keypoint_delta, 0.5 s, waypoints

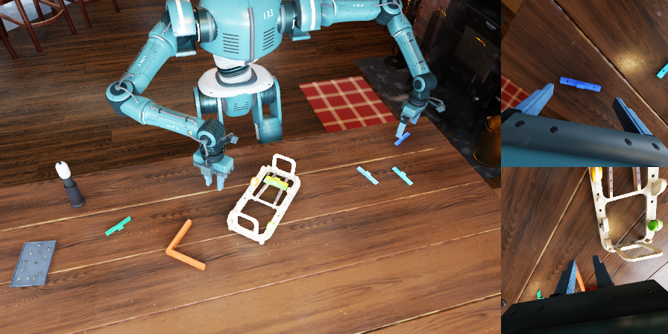R -90 924 810, 0 100 0, 88 0 -47, 31. L 639 1005 1191, 0 100 0, -69 -1 -72, 110. Base. Camera 1074, 2 72 69, 100 -2 0

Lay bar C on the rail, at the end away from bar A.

R500500500499501501499501501 L506501502501500500500499501 B500501500
